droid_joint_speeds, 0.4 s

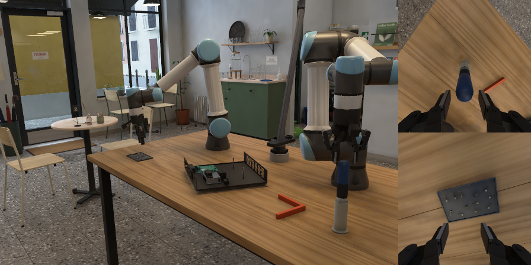R joints -36 7 120 121 90 -19, 497 -574 101, -8 6 -100, -30 -95 -3, 54. L joints -42 -10 114 104 90 0, 451 596 248, 0 0 -100, 68 -73 0, 48. Camera 1423 1109 567, -61 -76 -22, -78 63 -3

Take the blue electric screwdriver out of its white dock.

[0.01, 0.12, -0.10, -0.30, -0.03, -1.18, 0.62, 0.00, 0.07, 0.20, 0.27, 0.00, 0.00, 0.44]
